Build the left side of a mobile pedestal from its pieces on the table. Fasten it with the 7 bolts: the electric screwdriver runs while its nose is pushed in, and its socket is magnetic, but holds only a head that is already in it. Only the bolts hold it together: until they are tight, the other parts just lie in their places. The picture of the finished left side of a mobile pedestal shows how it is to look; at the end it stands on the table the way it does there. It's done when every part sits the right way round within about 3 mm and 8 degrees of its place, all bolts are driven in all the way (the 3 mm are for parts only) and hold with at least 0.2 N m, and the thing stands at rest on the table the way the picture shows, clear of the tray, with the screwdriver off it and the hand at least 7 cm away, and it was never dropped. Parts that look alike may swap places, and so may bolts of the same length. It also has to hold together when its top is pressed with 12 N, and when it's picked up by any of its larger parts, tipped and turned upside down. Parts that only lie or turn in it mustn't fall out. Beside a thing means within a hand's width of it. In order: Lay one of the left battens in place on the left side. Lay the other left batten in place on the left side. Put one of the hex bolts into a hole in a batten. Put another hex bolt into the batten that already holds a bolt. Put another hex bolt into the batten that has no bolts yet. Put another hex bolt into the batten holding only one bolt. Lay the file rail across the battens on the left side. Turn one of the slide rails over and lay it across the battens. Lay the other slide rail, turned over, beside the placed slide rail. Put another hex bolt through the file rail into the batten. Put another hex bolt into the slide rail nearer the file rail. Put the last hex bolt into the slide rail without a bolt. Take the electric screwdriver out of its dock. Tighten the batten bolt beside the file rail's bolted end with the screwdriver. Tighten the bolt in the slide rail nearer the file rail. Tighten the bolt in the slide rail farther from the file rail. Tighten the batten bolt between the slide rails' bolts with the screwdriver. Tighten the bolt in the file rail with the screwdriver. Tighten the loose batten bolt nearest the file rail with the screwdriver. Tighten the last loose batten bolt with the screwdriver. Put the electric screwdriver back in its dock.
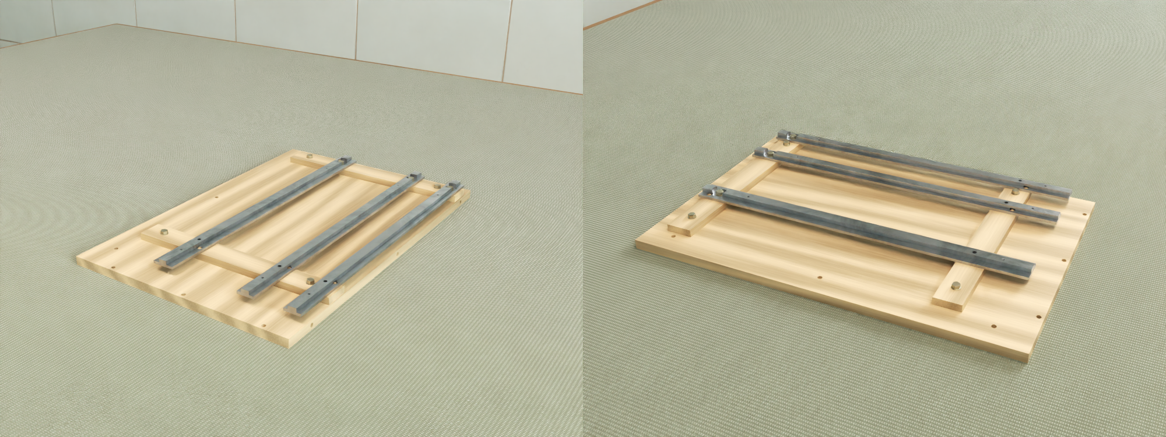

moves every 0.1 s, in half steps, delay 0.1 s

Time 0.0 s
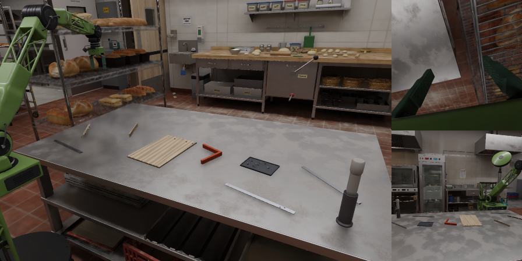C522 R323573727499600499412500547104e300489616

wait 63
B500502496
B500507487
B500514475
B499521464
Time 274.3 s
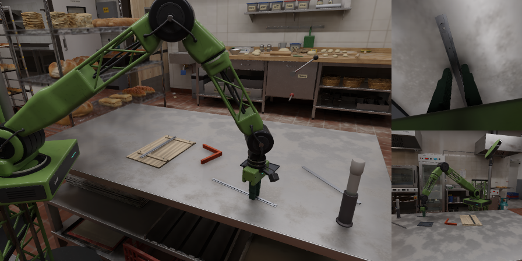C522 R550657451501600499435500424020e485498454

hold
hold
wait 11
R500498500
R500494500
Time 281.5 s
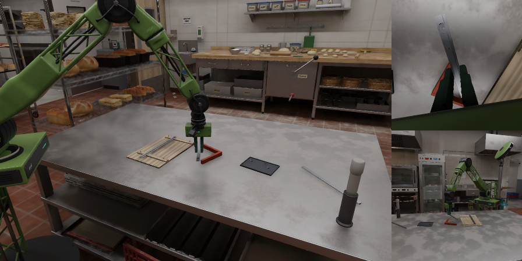C522 R499641516500600499401500514014e433485504

R482498530500566502500
R479498531502566500500
R479500533502564500500
R479500533500564500500
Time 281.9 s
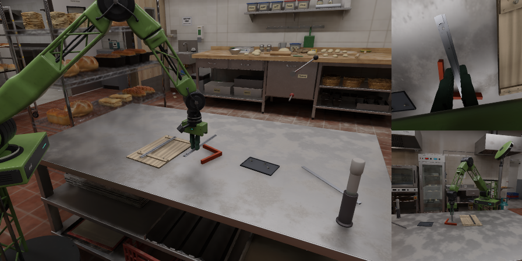C522 R495641523499600499421499561014e431483509

R481500534500564500500
R479498533500564500500
R479498533500566500500
R479498531500566500500
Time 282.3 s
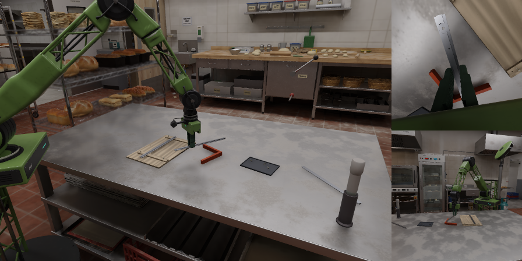C522 R491641531498600499460500592014e429482514

R479498531500564500500
R479498531500564500500
R480498529500566500500
R480498529500566498500
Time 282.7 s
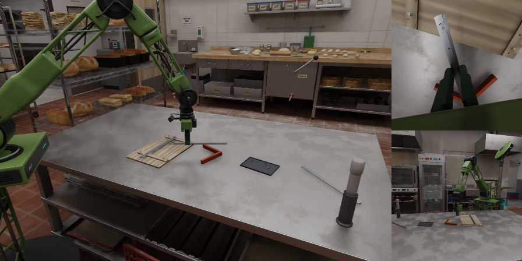C522 R487641538498600500510500599014e426481519

R481498532500564498500
R482498530500564500500
R482498530502564500500
R481498532500564500500
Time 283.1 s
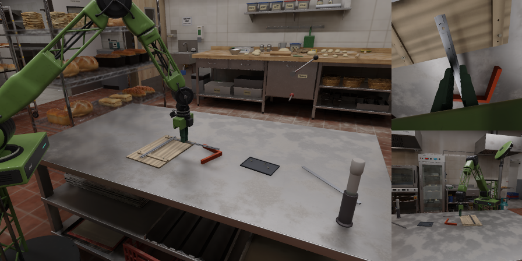C522 R483641544499600501557500582014e424480524

R481496532500564500500
R481498532500566500500
R479500531500566500500
R479500531500564500500
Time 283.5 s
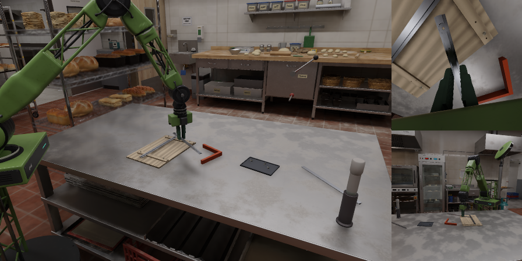C522 R479640551499600501590500544014e421479529

R482498530500564500500
R482496530500564500500
R479498531500564500500
R480500529500564500500
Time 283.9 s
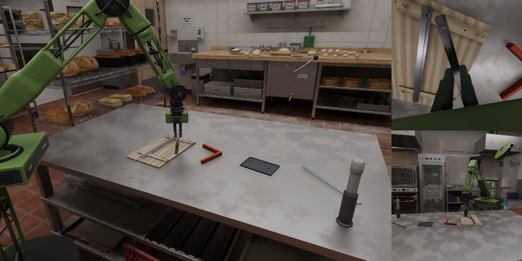C522 R474640558500600502600500495014e419478533

R482502528498562500500
R486506524498552500500
R489510521500540500500
R492510513500524500500
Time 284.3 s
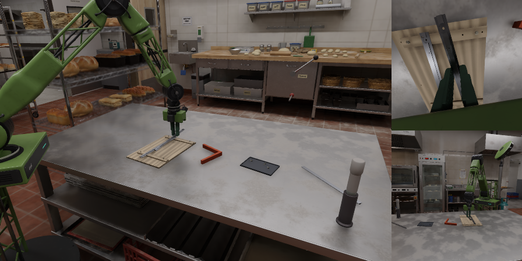C522 R470641564501600501588500453014e416478538

R495510507500512500500
hold
hold
hold
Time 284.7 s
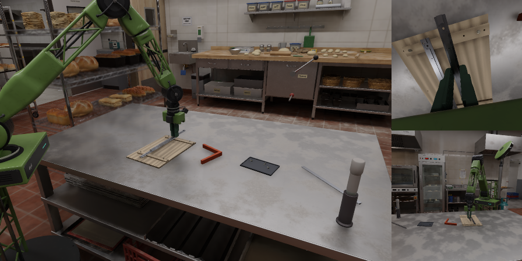C522 R470643565501600501584500446014e417479540

hold
hold
hold
hold
R500500500500502500500
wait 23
R500500498
R503502494
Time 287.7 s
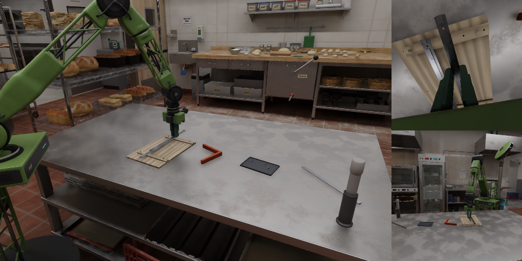C522 R470643565501600501583500445014e417479540

R504508486
R509516479
R512520473
R510524473
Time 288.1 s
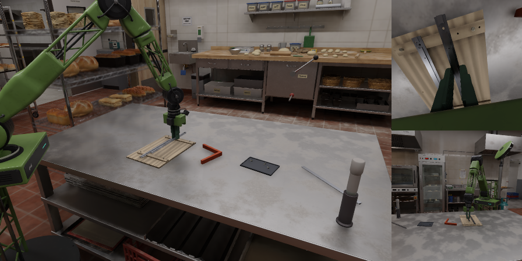C522 R471646562501600501583500445014e419481538

R507524477498500502500
R506520485
R503518492
R501516496
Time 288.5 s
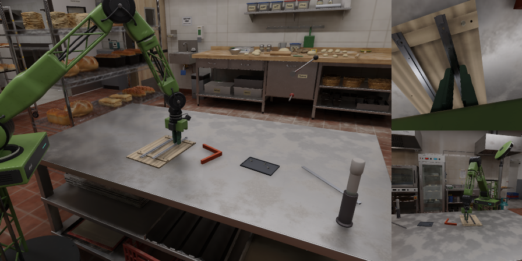C522 R473651557500600501583500445014e423484536

R500514498
R500510500
R500506500
hold
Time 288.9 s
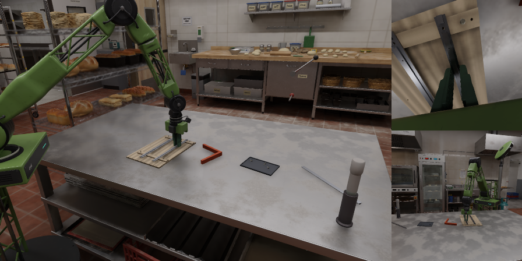C522 R473654557500600501584500445014e425487537

R498502500
hold
hold
hold
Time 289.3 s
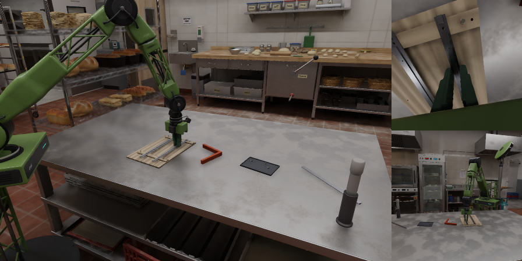C522 R473654557501600501584500445014e425487537

hold
hold
hold
hold
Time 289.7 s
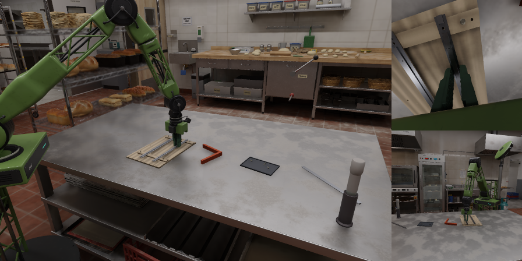C522 R473654557501600501584500445014e425487537

hold
hold
hold
hold
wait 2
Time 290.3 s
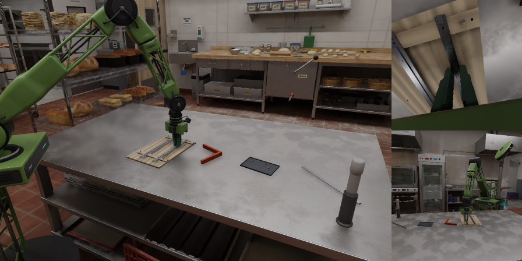C522 R473654557501600501584500445014e425487537

R500500500
hold
hold
R498500500500500500514
R498500500500500500505
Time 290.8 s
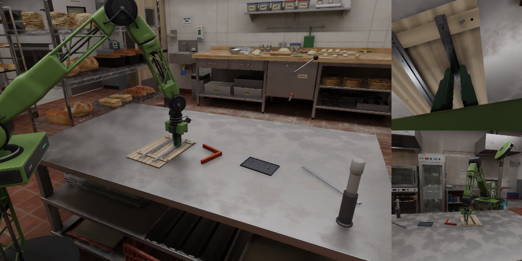C522 R473654557500600501584500445014e425487537

hold
hold
hold
hold
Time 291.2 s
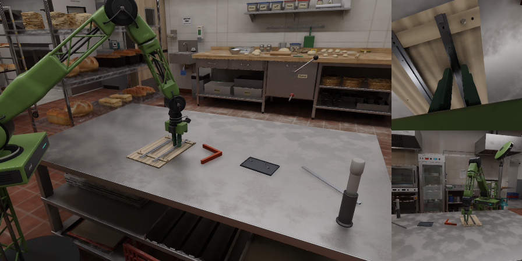C522 R473654557500600501584500445019e425487537

R502498500
R502492500
R502484502
R503472508
R508462517500500500506
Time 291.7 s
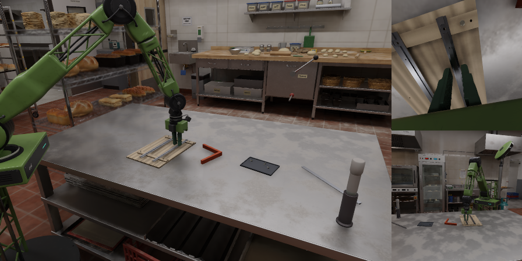C522 R473651557500600501584500445019e424485537

R515450524
R520448529500500500511
R522454529
R519466525
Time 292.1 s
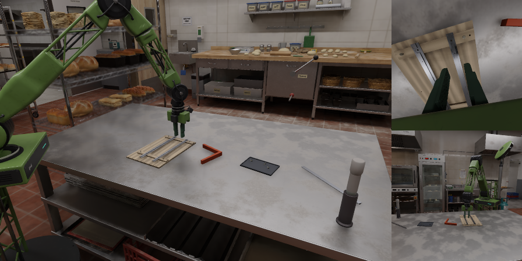C522 R476640563501600501584500445031e419480537

R512478518
R507486511
hold
R500498502
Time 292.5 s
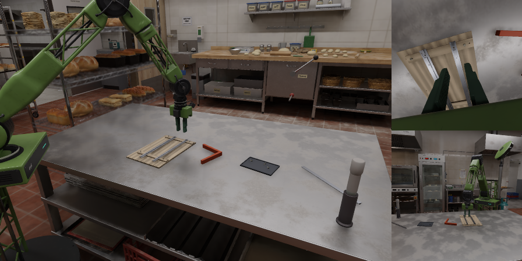C522 R479636566500600501584500445031e417479538

hold
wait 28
B501499500
B505495498
B513489494
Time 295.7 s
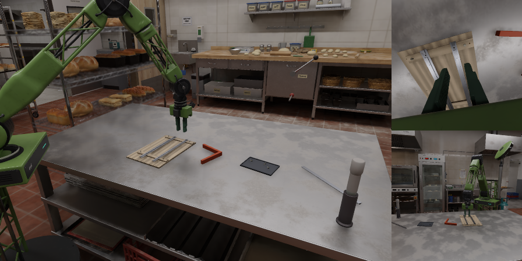C522 R479636566501600501584500445031e417479538

B521482491
B528475488
B535470485
B540466483
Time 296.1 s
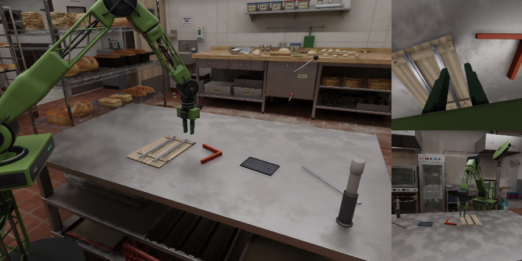C522 R491636556501600501582500443031e429479530

B545462481
B549461479
B551460479
B552460479
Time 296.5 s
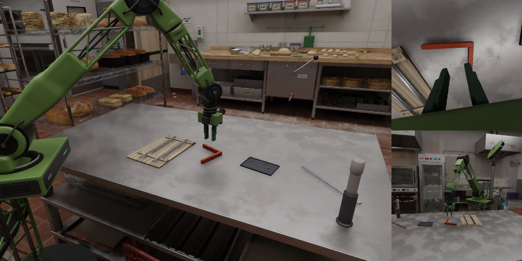C522 R519636533501600501579500438031e455478510

B552463479
B550465480
B546468481
B542473483
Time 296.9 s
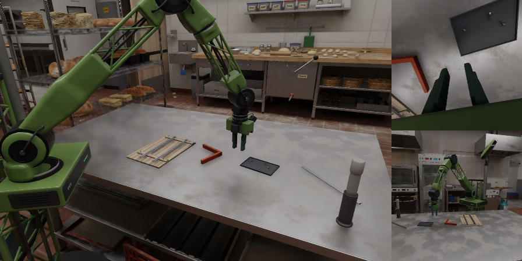C522 R548636507500600501574500433031e483479488

B536477486
B529482489
B521488492
R500502502500500500500 B512492495
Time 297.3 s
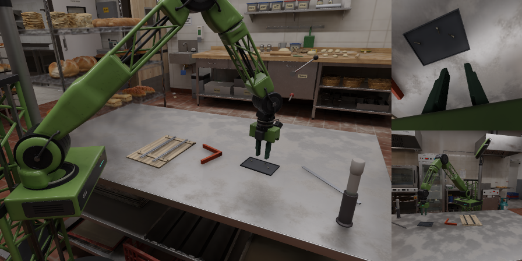C522 R568636488501600501571500430031e502479473

hold
hold
hold
hold
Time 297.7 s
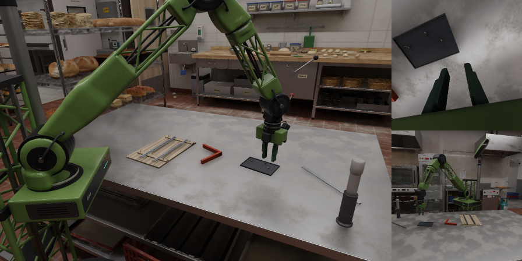C522 R572636485500600501571500429031e506479470

R500500500
hold
hold
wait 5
R510498501500494500500
